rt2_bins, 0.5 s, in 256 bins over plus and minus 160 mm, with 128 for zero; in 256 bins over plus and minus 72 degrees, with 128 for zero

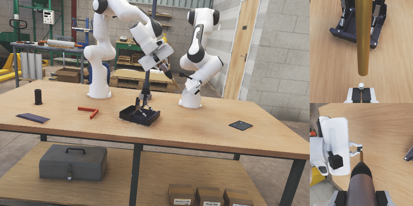R 447 100 337, 2 66 -75, -1 -75 -66, 37. L 452 238 193, -2 -64 -77, -100 3 0, 2. Camera 1781 46 527, -95 2 -30, -1 99 10

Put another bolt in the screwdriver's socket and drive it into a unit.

0 129 133 123 128 128 128 168 128 128 128 128 128 128 255
